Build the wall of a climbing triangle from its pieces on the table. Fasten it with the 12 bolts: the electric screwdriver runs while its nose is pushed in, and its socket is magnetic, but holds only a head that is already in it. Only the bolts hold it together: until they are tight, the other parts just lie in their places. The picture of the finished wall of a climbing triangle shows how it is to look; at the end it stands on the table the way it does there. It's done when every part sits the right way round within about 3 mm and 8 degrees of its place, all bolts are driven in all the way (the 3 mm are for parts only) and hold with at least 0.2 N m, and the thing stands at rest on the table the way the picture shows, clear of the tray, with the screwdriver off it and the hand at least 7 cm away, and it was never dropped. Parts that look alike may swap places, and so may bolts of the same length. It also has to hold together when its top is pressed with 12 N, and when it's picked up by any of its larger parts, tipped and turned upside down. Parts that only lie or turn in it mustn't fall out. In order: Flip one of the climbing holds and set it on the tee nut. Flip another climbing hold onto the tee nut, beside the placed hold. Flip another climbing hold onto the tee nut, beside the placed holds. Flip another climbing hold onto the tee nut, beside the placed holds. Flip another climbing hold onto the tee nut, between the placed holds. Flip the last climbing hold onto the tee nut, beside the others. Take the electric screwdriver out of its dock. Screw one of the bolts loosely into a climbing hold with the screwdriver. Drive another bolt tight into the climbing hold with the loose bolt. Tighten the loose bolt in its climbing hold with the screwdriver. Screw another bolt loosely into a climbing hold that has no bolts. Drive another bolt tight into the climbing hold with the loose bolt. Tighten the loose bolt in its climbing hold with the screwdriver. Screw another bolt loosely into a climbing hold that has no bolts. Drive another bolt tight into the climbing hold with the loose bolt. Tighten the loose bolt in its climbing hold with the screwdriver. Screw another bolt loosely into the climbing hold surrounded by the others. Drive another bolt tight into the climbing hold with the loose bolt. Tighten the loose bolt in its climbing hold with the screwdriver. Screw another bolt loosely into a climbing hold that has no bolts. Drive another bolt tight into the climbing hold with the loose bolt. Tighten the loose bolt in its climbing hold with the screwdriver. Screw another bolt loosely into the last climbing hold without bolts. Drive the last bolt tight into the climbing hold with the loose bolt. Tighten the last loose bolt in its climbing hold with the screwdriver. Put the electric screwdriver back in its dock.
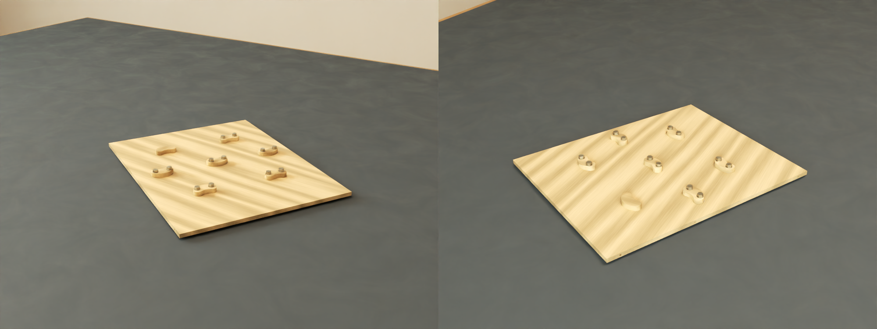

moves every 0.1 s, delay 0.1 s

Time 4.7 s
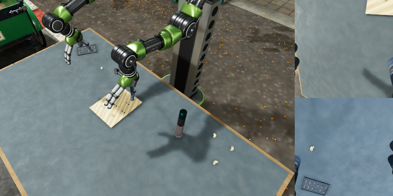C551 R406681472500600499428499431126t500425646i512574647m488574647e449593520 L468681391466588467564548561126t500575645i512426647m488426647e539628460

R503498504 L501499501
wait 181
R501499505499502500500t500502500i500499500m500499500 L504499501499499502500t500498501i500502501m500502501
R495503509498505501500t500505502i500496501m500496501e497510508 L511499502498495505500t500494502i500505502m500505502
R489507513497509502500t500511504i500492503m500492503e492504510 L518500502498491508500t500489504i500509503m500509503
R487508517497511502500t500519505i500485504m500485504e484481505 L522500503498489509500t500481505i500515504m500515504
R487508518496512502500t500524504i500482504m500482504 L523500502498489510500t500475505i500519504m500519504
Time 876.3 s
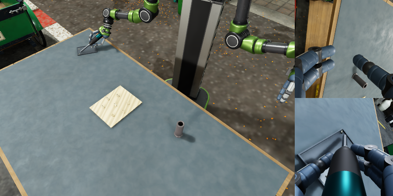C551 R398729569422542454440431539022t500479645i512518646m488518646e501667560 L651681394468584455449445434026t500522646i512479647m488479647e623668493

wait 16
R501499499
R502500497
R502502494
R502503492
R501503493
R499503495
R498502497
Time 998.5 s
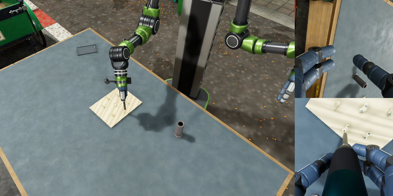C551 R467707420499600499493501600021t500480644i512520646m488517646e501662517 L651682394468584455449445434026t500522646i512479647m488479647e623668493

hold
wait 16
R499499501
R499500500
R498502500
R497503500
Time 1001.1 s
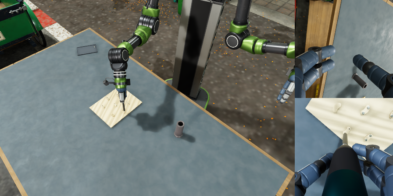C551 R466709419499600499493501600021t500480644i512520646m488517646e501661517 L651682394468584455449445434026t500522646i512479647m488479647e623668493

R501502501
R501500502
R501499503
R499498503
R498498501
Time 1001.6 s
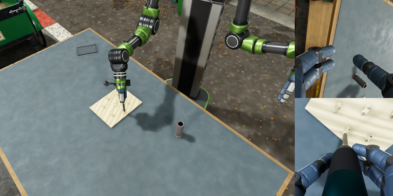C551 R466710419499600499493501600021t500480644i512520646m488517646e501661517 L651682394468584455449445434026t500522646i512479647m488479647e623668493

hold
R501499500
R502499501
R502499503
R500498504
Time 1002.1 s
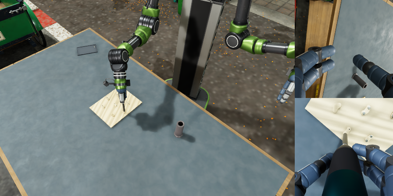C551 R466710419499600499493501600021t500480644i512520646m488517646e501661517 L651682394468584455449445434026t500522646i512479647m488479647e623668493

R498498502
R498498500
R500499499
hold
R501501501
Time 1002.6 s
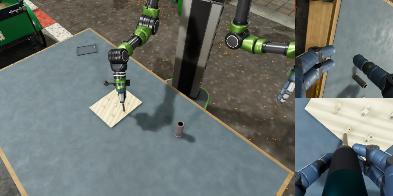C551 R465710419499600499493501600021t500480644i512520646m488517646e501661517 L651682394468584455449445434026t500522646i512479647m488479647e623668493

hold
hold
hold
hold
hold
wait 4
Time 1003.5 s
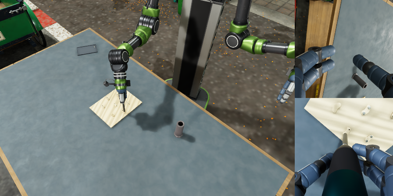C551 R466711419499600499493501600021t500480644i512520646m488517646e501662517 L651682394468584455449445434026t500522646i512479647m488479647e623668493

hold
R499499501
R498500501
R498501500
hold
R501500501
R501499502
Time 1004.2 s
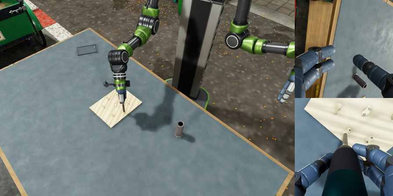C551 R465712419499600499493501600021t500480644i512520646m488517646e500661516 L651682394468584455449445434026t500522646i512479647m488479647e623668493

R500499503
R498499502
R498499501
R500499500
R502499501
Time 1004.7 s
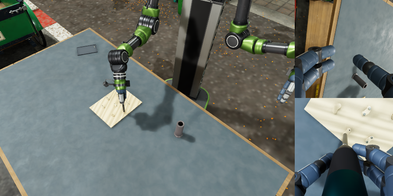C551 R465712419499600499493501600021t500480644i512520646m488517646e500661517 L651682394468584455449445434026t500522646i512479647m488479647e623668493

R502499503
R500499504
R498499503
R497499501
R499499499
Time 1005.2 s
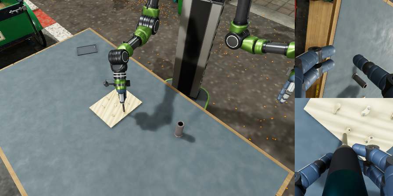C551 R465712420499600499493501600021t500480644i512520646m488517646e501662517 L651682394468584455449445434026t500522646i512479647m488479647e623668493

R501499499
R502499501
R502500503
R501500503
R500500502
